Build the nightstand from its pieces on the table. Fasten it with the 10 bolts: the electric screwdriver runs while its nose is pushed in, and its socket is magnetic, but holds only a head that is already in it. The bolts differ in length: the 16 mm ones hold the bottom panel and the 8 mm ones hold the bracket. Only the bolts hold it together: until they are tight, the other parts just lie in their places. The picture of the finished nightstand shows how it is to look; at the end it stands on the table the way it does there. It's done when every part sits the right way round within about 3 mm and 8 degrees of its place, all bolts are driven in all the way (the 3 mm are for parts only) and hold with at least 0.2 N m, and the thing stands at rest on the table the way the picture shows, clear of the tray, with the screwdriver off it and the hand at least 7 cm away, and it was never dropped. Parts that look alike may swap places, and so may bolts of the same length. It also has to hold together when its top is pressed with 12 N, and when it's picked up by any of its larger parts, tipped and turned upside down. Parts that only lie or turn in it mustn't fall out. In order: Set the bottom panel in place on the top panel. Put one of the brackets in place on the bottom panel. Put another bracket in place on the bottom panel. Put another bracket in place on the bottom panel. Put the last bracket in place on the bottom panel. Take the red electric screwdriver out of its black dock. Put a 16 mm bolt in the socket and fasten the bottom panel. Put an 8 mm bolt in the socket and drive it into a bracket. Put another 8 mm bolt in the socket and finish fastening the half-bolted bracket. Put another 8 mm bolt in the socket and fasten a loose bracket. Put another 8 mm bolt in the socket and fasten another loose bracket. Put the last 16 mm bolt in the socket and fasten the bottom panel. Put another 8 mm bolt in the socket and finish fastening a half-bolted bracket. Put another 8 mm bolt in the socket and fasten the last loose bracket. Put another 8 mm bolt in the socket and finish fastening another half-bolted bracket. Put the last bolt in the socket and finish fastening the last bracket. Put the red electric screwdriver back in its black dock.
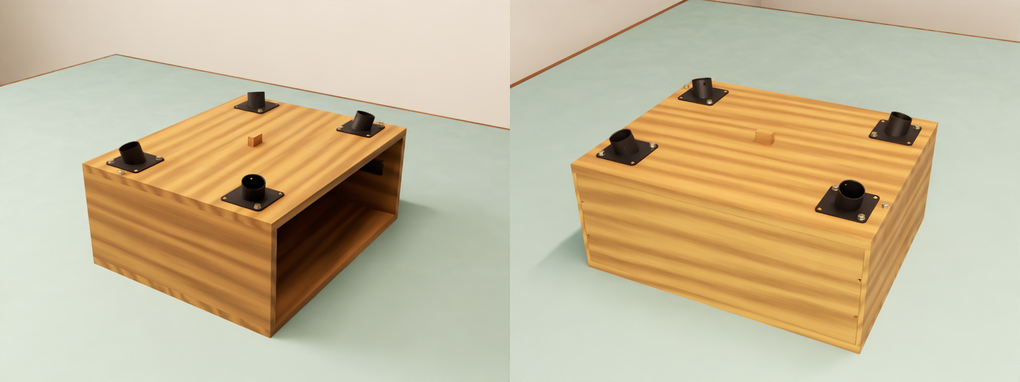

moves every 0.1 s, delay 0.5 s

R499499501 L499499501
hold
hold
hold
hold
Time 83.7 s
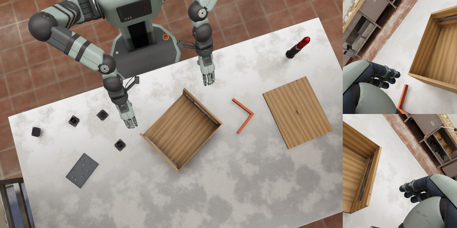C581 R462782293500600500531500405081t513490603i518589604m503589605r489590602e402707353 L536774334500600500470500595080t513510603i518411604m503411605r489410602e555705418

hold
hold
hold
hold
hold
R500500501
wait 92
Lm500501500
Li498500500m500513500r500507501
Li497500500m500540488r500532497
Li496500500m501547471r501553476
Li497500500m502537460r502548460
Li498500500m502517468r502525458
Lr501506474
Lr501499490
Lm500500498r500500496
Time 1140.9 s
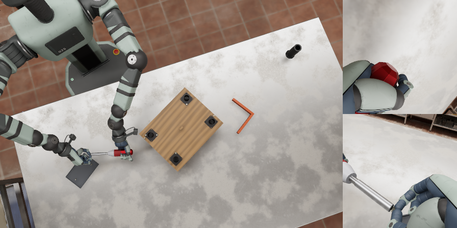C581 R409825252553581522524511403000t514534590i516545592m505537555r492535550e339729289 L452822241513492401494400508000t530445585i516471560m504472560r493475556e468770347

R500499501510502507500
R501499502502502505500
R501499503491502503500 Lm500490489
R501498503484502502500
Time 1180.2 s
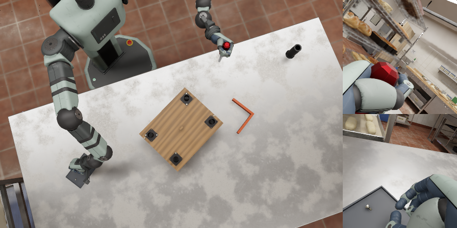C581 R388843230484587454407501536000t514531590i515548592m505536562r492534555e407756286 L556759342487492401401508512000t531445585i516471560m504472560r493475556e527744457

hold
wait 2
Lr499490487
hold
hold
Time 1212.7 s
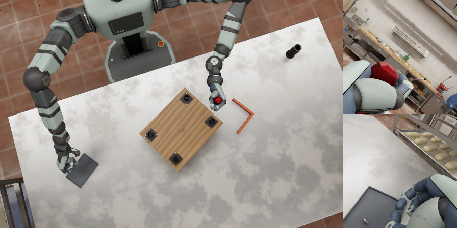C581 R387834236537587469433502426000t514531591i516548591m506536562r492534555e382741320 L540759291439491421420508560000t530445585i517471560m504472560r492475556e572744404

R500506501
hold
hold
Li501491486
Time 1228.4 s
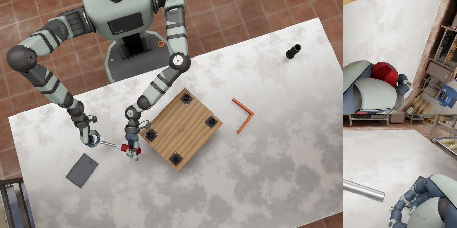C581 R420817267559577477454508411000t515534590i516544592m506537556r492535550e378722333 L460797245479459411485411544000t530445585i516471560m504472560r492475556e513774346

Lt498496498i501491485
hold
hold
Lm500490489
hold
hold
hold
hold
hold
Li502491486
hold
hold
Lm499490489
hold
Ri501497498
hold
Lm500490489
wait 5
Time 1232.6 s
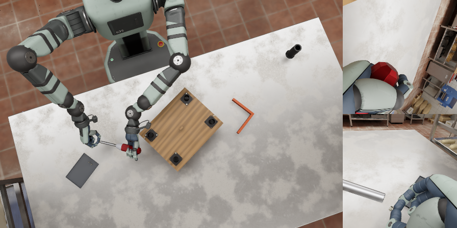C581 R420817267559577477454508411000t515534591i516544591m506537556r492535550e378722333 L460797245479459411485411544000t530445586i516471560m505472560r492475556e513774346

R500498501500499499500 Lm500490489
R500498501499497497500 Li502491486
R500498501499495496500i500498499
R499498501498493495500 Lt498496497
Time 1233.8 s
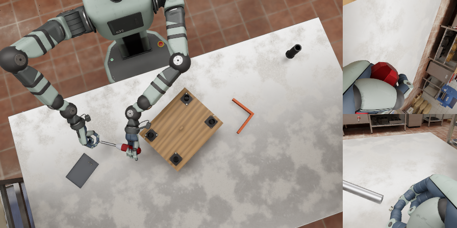C581 R420816266571568485470510405000t515534590i516544591m506537556r492535550e368727334 L460797245479459411485411544000t531445585i516471560m504472560r492475556e513774346

R500497500498490492500
R500497500498491492500 Lm500490489
R500497501498493494500
R500497501498495496500
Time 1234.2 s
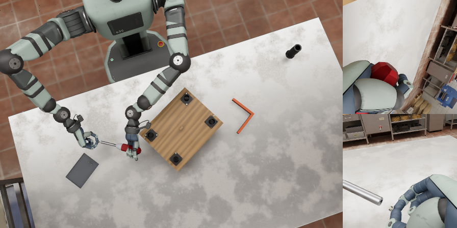C581 R420815266581558494486509401000t515534590i516544591m506537556r492535550e360734335 L460797245479459411485411544000t531445585i516471560m505472560r492475556e513774346

R500498501499496497500
hold
hold
R501498502
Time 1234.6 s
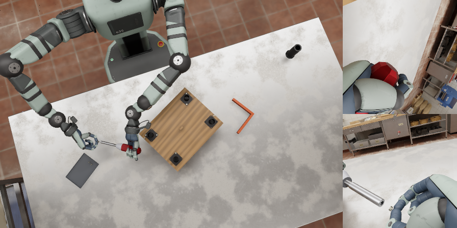C581 R420814266587549504501507400000t515534590i516544591m506537556r492535550e356742334 L460797245479459411485411544000t531445585i516471560m505472560r492475556e513774346

Lm499490489
hold
hold
hold
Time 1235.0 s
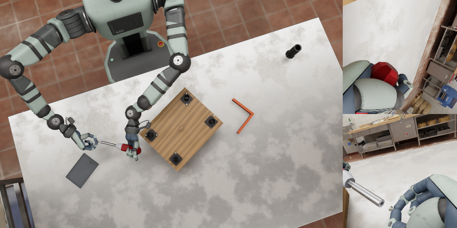C581 R420814266589546508506505400000t515534590i516544591m506537556r492535550e355745333 L460797245479459411485411544000t531445585i516471560m505472560r492475556e513774346

hold
Lm500490489
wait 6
Lt497496499
hold
Lm501490489
hold
hold
Lt498495497
Lm500490489
hold
hold
hold
Lt498495496
hold
hold
Lm499490489
hold
hold
hold
Lt498496498
Lm500490489
hold
hold
hold
hold
hold
Lr500490488
hold
R500498502499500500500 Lm501490489
R500498502498500500500
R500499502496501501500 Lt499497498
R501499502494501502500
R501498502492502502500 Lm500490489r499490487
R500498501489502503500t500503499
R500498502487502503500
R500499502487503504500t500503498
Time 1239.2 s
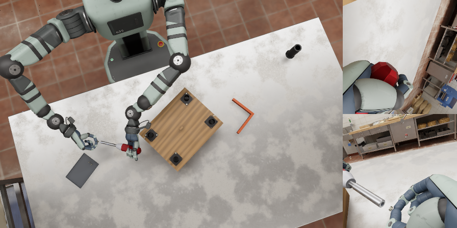C581 R420813266589546507506504400000t515534590i516544591m506537556r492535550e355745334 L460797245479459411485411544000t530445585i516471560m505472560r493475556e513774346

R500498502487503503500i500497499
R500498502487502503500
R501498503488502503500 Lt498496498m499490489
R501498502490502503500
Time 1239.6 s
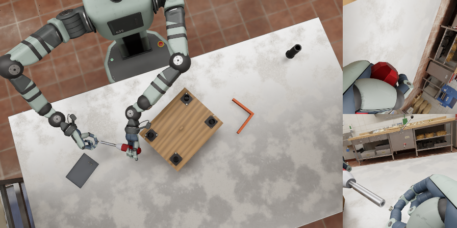C581 R420813266587549499503492400000t515534590i516544591m506537556r492535550e354745334 L460797245479459411485411544000t531445585i517471560m505472560r493475556e513774346

R500499502492501502500
R501499502494501501500
R501498502 Lr499490487
R500499502499500500500
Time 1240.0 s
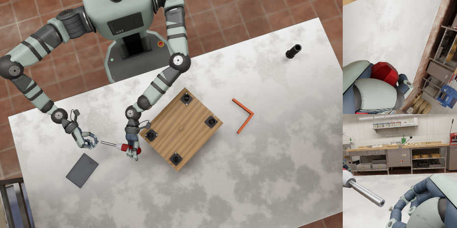C581 R419813265584552486501474404000t515534590i516544592m506537556r492535550e353748334 L460797245479459411485411544000t531445585i517471560m505472560r493475556e513774346

hold
Lm500490489
R501498501
hold
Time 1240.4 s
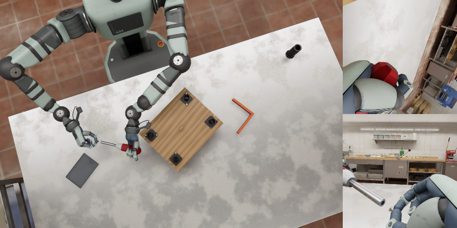C581 R419813265582552478500462408000t515534590i516544592m506537556r492535550e353750334 L460797245479459411485411544000t531445585i517471560m504472560r493475556e513774346

Li501491486
hold
hold
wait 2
Lt498496498m501490489
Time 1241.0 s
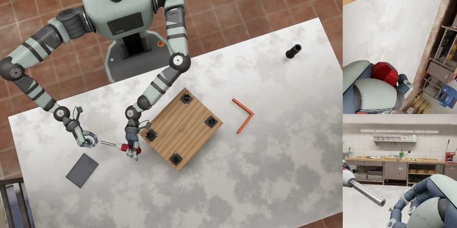C581 R420813265582552478500461408000t515534590i516544592m506537556r492535550e353750333 L460797245479459411485411544000t530445586i516471560m505472560r493475556e513774346

hold
hold
hold
hold
Lm500490489
hold
hold
hold
hold
hold
Li502491486
Lm499490489
Ri501497498
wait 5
Lm500490489
hold
hold
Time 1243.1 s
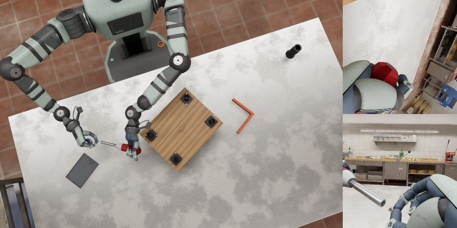C581 R419813265582552478500461408000t515534590i516544592m506537556r492535550e353750333 L460797245479459411485411544000t530445586i516471560m504472560r493475556e513774346

hold
Lm501490489
hold
hold
hold
hold
hold
hold
hold
Lm500490489
hold
Lt498495497
Lm499490489
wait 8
Lm500490488
hold
hold
Lm501490489
hold
hold
Lt498496498
hold
Lm500490489
hold
Li502492486
hold
hold
hold
hold
hold
Lm499490489
Rt501503499
hold
hold
hold
Lm500490489
hold
hold
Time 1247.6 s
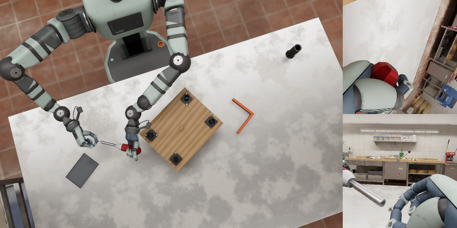C581 R419813265582552478500461408000t515534590i516544592m506537556r492535550e353750333 L460797245479459411485411544000t530445586i516471560m504472560r493475556e513774346

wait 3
Lt498496497
R501498502501500500500
R502498502503500499500
R503498501507500498500 Lm501490490
R504498501510500496500
R504497501510499496500
R504497501509499497500
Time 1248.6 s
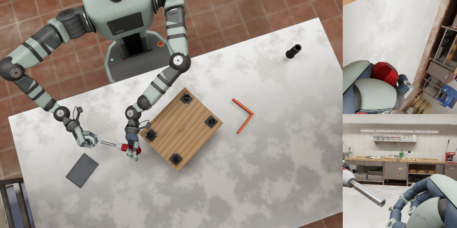C581 R420813265582552478500461408000t515534591i516544592m506537556r492535550e353750333 L460797245479459411485411544000t530445586i516471560m504472560r493475556e513774346

R504498501507500498500 Lm500490489
R504498501 Lt499496498
R503498500
R502499500
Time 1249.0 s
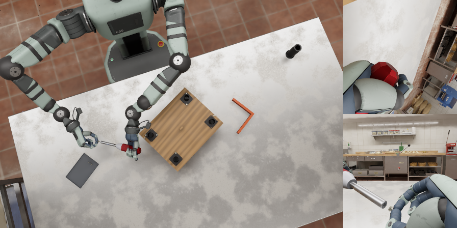C581 R420813265584551482498470405000t515534591i516544592m506537556r492535550e353748334 L460797245479459411485411544000t530445585i516471560m505472560r493475556e513774346

R501500500500500500500
R502500500
R502500500501501502500i500498499
R502499501502504505500t500504498
